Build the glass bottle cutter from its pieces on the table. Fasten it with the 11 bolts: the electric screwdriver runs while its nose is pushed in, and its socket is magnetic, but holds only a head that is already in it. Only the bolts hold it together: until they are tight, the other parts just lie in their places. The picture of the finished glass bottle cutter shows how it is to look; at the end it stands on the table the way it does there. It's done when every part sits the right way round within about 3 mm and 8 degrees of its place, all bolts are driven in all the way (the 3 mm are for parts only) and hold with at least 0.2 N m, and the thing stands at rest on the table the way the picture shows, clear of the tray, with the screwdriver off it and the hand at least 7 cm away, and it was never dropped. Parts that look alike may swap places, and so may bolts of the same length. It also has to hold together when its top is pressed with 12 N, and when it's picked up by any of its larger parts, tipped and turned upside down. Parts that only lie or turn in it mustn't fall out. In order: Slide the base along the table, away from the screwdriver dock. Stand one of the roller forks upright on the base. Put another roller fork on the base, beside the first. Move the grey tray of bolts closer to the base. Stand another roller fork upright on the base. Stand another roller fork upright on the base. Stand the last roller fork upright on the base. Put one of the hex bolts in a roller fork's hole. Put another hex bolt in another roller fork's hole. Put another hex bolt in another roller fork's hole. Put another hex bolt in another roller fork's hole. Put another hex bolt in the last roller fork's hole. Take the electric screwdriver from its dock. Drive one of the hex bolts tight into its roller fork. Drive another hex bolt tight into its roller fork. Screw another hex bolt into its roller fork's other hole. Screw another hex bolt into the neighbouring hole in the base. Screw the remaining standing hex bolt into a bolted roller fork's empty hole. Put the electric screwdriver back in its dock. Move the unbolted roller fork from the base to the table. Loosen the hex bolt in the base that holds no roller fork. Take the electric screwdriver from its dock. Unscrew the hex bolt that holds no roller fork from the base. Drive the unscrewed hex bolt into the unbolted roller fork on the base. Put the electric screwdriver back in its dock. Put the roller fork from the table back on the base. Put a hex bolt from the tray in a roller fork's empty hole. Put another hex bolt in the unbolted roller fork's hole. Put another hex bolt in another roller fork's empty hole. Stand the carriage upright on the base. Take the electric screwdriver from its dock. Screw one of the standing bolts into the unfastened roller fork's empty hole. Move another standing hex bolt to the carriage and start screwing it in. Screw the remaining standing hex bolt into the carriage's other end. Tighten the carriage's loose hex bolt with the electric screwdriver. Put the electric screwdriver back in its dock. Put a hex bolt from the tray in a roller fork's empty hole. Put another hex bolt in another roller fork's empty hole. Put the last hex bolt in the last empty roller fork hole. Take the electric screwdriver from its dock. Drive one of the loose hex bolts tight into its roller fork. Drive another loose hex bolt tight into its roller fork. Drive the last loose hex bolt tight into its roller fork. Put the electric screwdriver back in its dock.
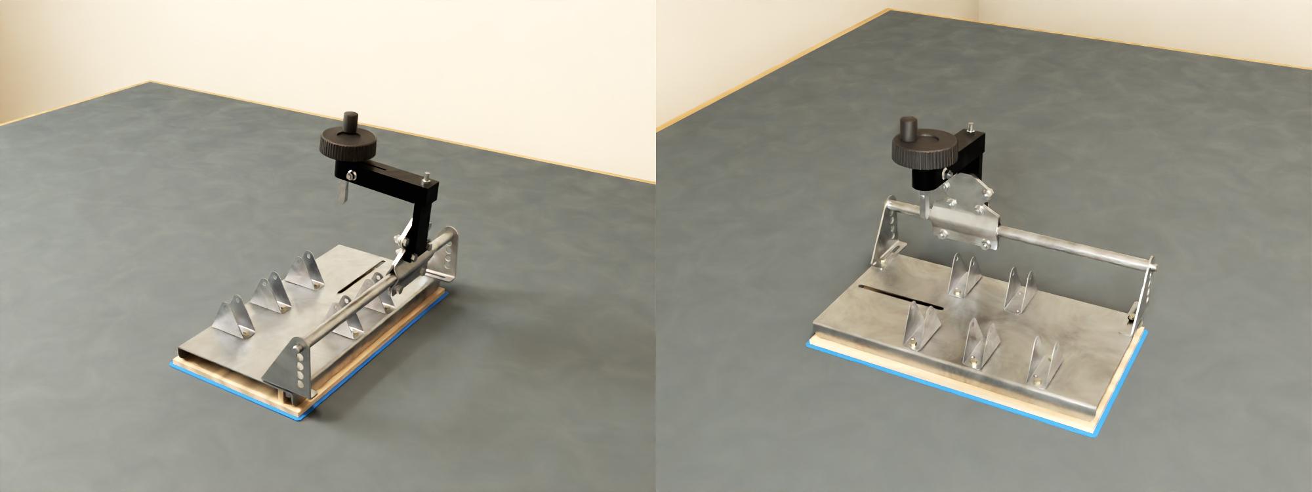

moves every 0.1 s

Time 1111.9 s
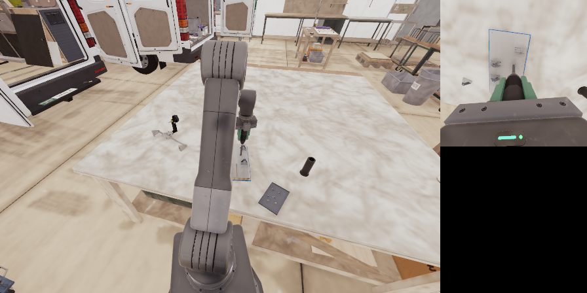C543 R530648421500600500598500519032e502533352

R500498500500477500500
R499498499500475500500
R498498498501475500500
R498499497501475500500
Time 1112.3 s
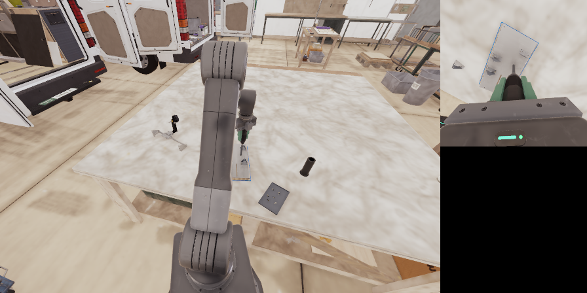C543 R529648421499600500586500552032e502534352

R500499497500474500500
R501499499500474500500
R501499500500475500500
R499498500500475500500
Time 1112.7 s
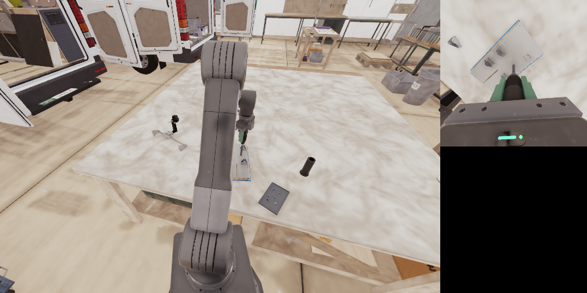C543 R530648421499600500560501580032e502534352

R499498501500474500500
R498498500500474500500
R498499499500474500500
R499499497501474500500
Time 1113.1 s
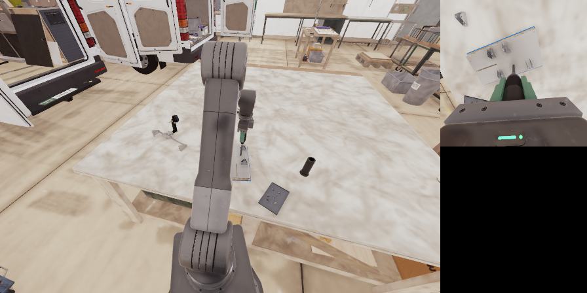C543 R529648421499600499525501597032e502534352

R500499497501475500500
R501499497500475500500
R501499498500474500500
R500499499500474500500
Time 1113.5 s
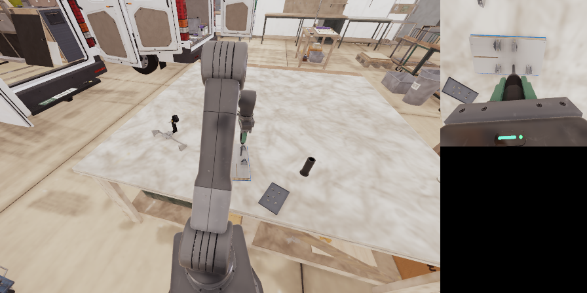C543 R530648420499600499488500599032e502534352

R499499500500470500500
R499499500500460500500
R498500499501450500500
R498500499501446500500
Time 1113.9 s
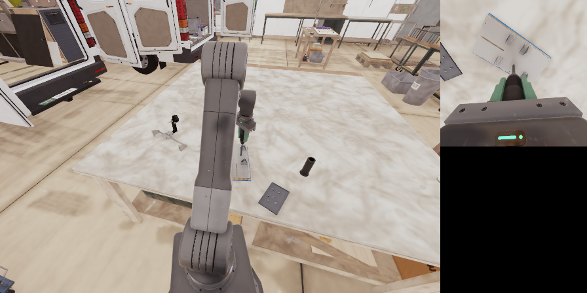C543 R529648420500600499435501576032e502534352

R498500499501446500500
R499501500500446501500
R500500499501446501500
R500500499501446501500
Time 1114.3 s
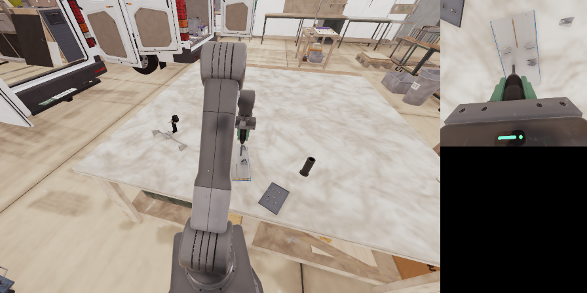C543 R529648421501600498401501517032e502534353

R500500499501446501500
R500500500501446501500
R499498499501446501500
R499498499501446500500
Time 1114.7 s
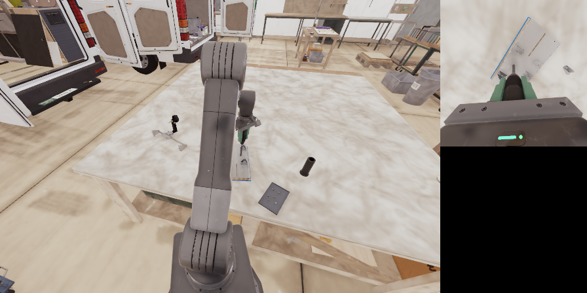C543 R530649420501600499425500433032e502534352

R499498499501446500500
R500498500500446501500
R500498500500446501500
R499498499501446501500
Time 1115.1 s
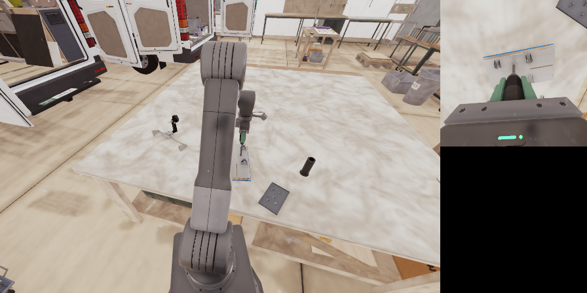C543 R530649421501600499496499400032e502534352

R499498499501446501500
R499498500501446501500
R499498500500446500500
R499498500501445500500
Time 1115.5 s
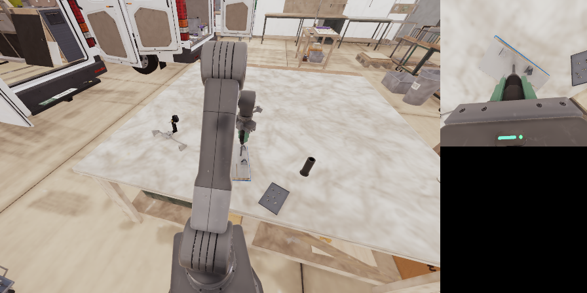C543 R530649421501600500569499427032e502534352

R499498500501454501500
R499498499501475501500
R499498499501492500500
hold
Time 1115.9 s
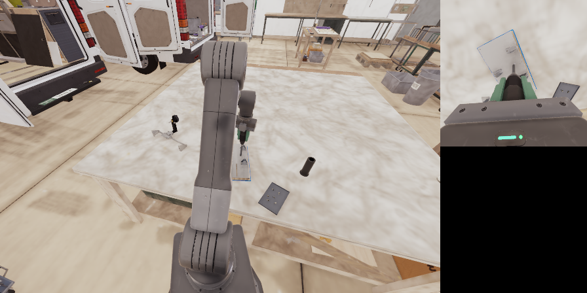C543 R530649421500600500593500462032e502534352

hold
hold
hold
hold
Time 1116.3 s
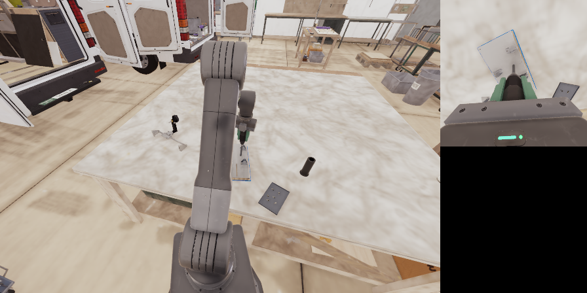C543 R530649421500600500593500462032e502534352

hold
hold
hold
hold
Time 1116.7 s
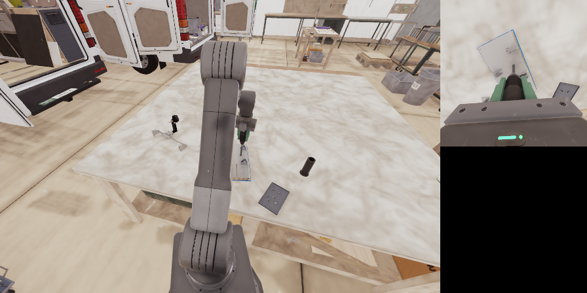C543 R530649421500600500593500462032e502534352

hold
hold
hold
hold
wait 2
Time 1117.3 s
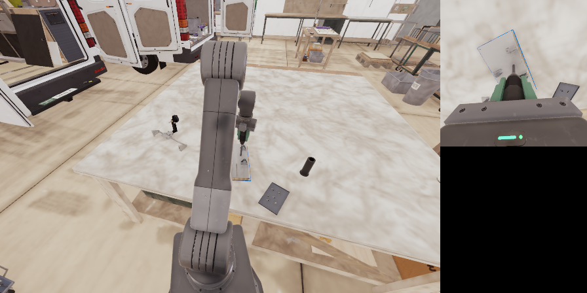C543 R530649421500600500593500462032e502534352

hold
hold
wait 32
R499497499
R499495499
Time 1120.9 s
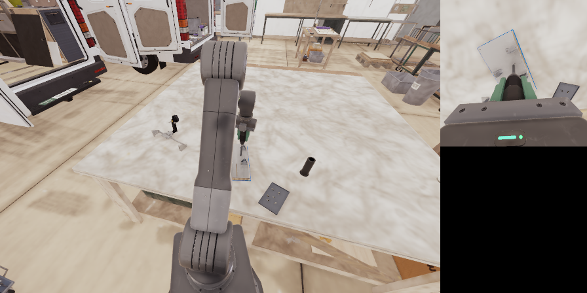C543 R530649421500600500593500462032e502534352

R500494499
R500493499
R500494498
R500495499
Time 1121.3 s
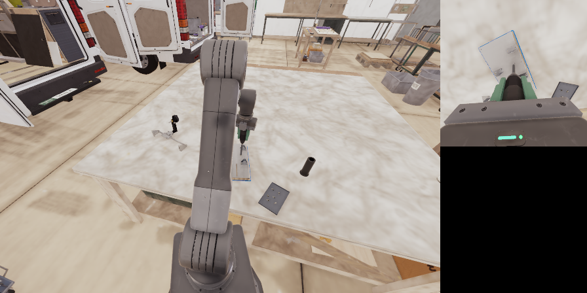C543 R530647421500600501593500462032e502533351

R500495499
R500496499499505500500
R500497498499525500500
R500498498500545500500
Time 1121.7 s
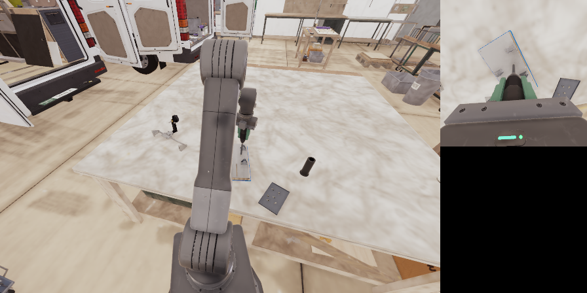C543 R530646421500600500586500449032e502533351

R500498498500554500500
R500498498500556500500
R500498498500556499500
R500498498500556499500
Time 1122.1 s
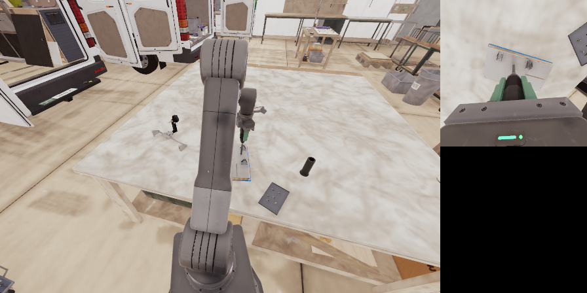C543 R530646420501600500522500402032e502532350

R499498498500556500500
R499498498500556500500
R498498498500556500500
R498498498500556500500
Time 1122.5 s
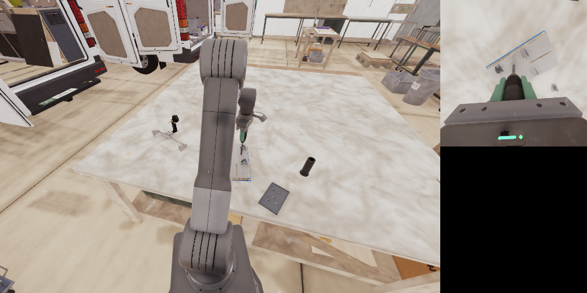C543 R530645420501600500443500418032e501532350

R498498498500556500500
R499498499500556500500
R499498499500557500500
R499498498500557500500
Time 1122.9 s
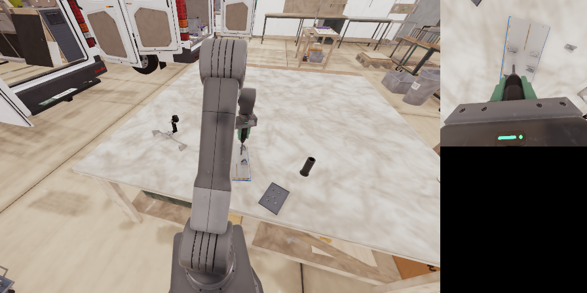C543 R530645420501600499401501487032e501532350

R499498498500556500500
R499498498500556500500
R499498498500556500500
R499498498500556500500
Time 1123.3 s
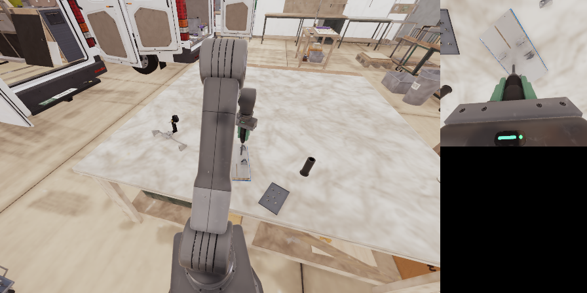C543 R529645419500600499423501564032e501532350

R500498498500556500500
R500498498500556500500
R500498499500557500500
R500498499500557499500
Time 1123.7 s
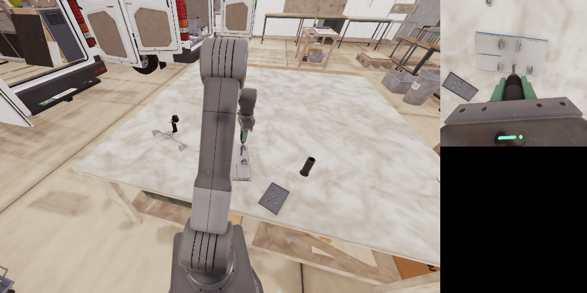C543 R529645419499600499496501600032e502532350

R500498499500556499500
R500498499500556500500
R500498498500556500500
R500499498500556500500
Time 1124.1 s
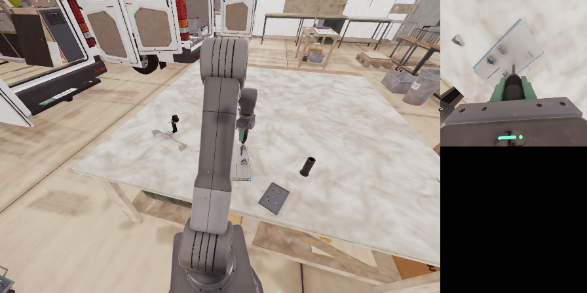C543 R530645419499600500564501577032e502532349

R500499498500556499500
R500498498500551499500
R500498499500531500500
R499498499500511500500
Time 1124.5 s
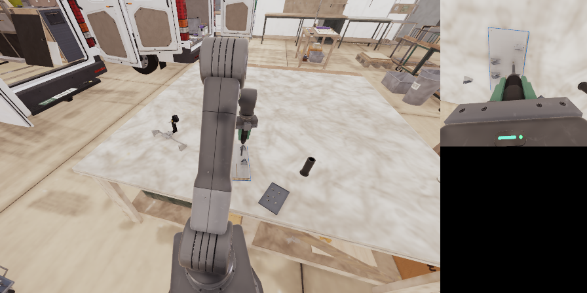C543 R530645418500600500599500510032e502532349

hold
hold
hold
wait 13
R500500502
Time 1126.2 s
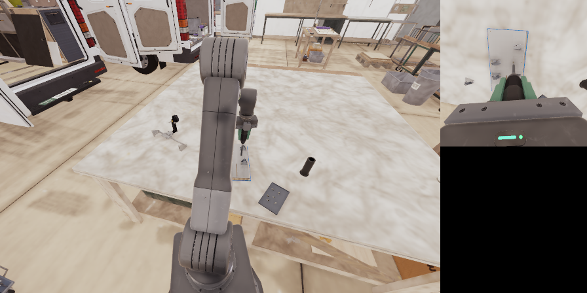C543 R530645418500600500600500509032e502532349

R499502507
R498503508
R498502504
R499501499501497500500
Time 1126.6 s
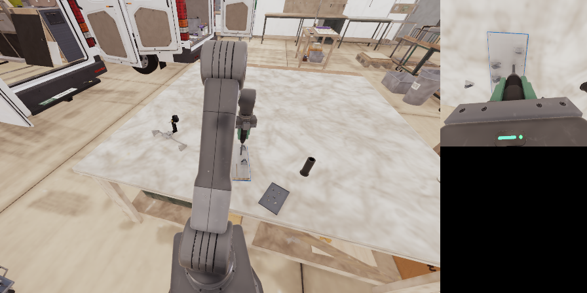C543 R530647421500600500600500509032e502533352

R500500498501492500500
R500500499500486500500
R500500500500480500500
R499499499500477500500
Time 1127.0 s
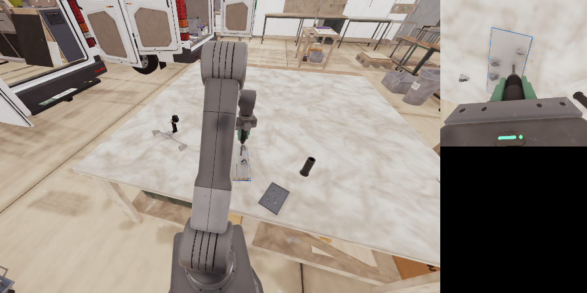C543 R530648421500600500596500528032e502534352

R498498498500475500500
R498498498500474500500
R499499498500474500500
R500498498500475500500
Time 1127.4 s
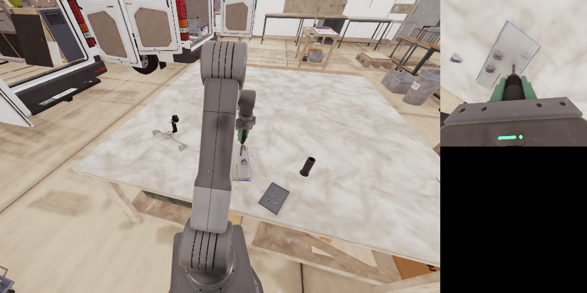C543 R529648421500600500582500558032e502534352

R500498498500475500500
R500498499500474500500
R499499500500474500500
R499499500500475500500
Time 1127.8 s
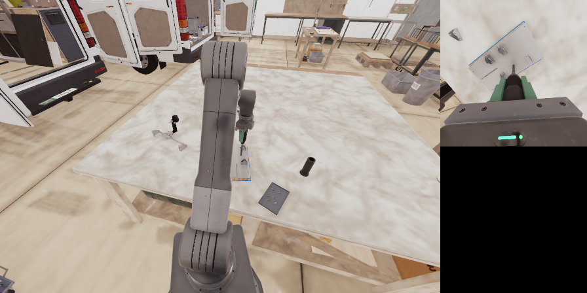C543 R529648421500600500554501584032e502534352

R498498499501475501500
R498498499501474501500
R499499499501474500500
R500499498500474500500
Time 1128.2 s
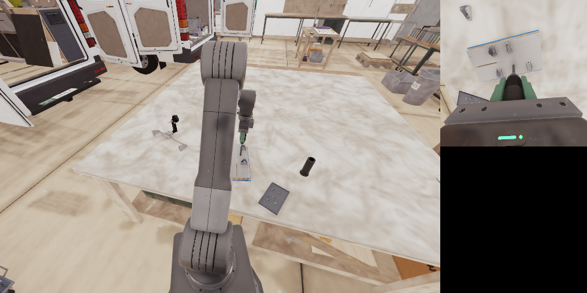C543 R529648421499600500514500599032e502534352

R501499498500474500500
R501499498500475500500
R500499499500475500500
R499499499500468500500
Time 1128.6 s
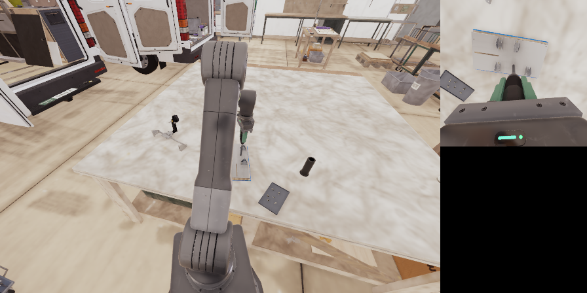C543 R529648420499600499476501597032e502534352

R499500499500457500500
R499500498501449500500
R499501498501446500500
R499501499500446500500
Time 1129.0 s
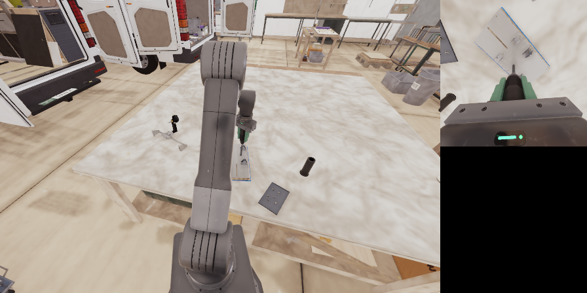C543 R529648420500600499419501559032e502534352

R500501500500446501500
R500501500500446501500
R500501499501446501500
R499500499501446500500
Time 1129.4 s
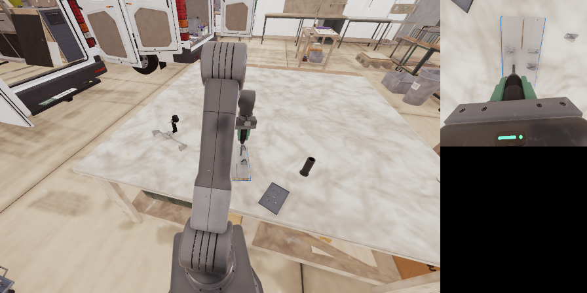C543 R530648421500600498401500483032e502534353

R500500499501446500500
R500499499501446500500
R500499499500446501500
R500499499500446500500
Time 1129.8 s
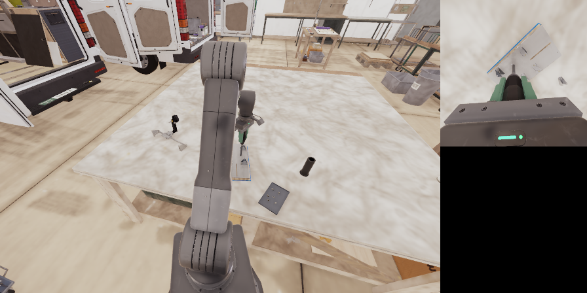C543 R530649420501600499443500418032e502534352

R500498499500446500500
R500498499501446500500
R500499500500446500500
R500499500500446500500
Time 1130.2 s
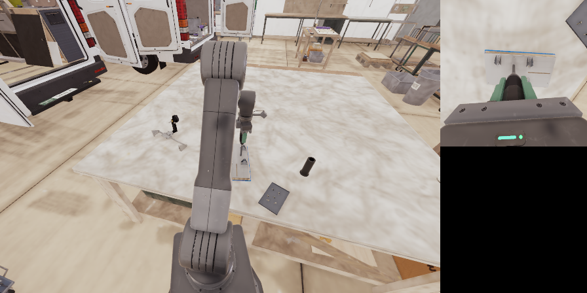C543 R530649420501600500519500402032e502534352

R500499500500445500500
R500499499501445500500
R499499500501446500500
R499499500500458500500
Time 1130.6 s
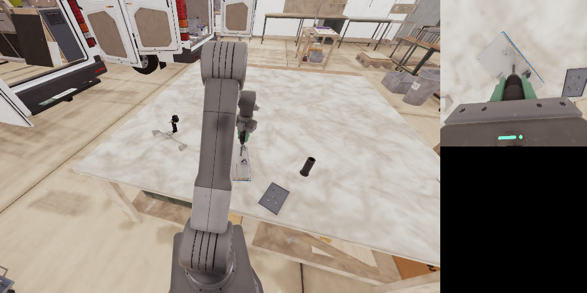C543 R530649421500600500584500446032e502534352

R499499500500479500500
hold
hold
hold
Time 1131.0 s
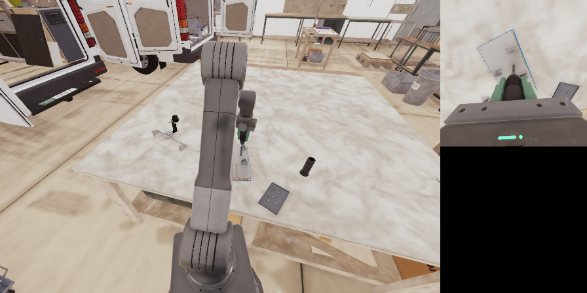C543 R530649421500600500593500462032e502534352

hold
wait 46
R500498499
R500497499
R499496499
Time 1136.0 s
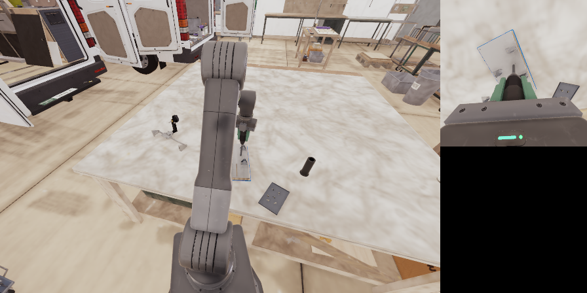C543 R530648421500600500593500462032e502534352

R499495499
R499493499
R499492499
R500492499
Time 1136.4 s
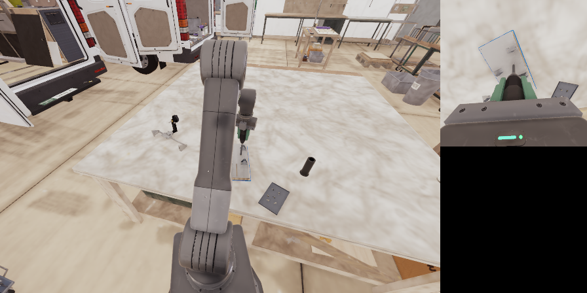C543 R530646421500600500593500462032e502533351

R500492499
R500492499500501500500
R500490500500504500500
R500486503500510500500
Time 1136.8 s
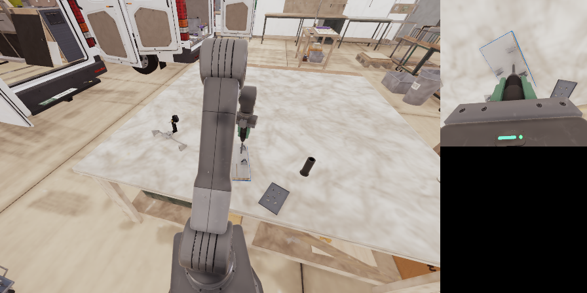C543 R530643421500600500591500458032e502532350

R500483505500516500500
R500481507500523499500
R500482508500528499500
R499485511501531500500
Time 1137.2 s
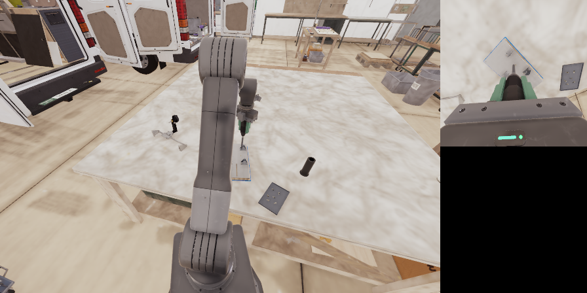C543 R530636425501600500570500429032e501531349

R499491513500532500500
R500498515500533500500
R500504515500533500500
R501510512500532500500
